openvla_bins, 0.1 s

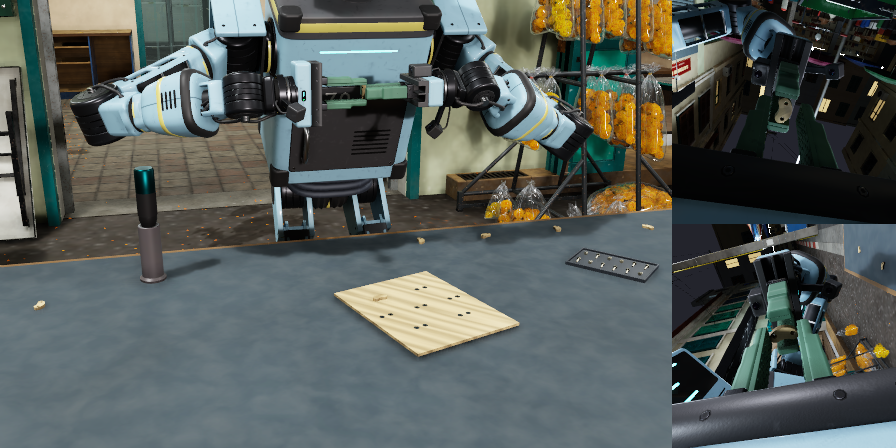R 42 -238 1258, 97 -8 23, 0 95 32, 26. L 61 -239 1261, -98 9 -20, 22 32 -92, 26. Base. Camera 513, 0 -95 -32

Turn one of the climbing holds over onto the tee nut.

128 128 128 128 128 128 49 128 128 128 128 128 128 51 128 128 128
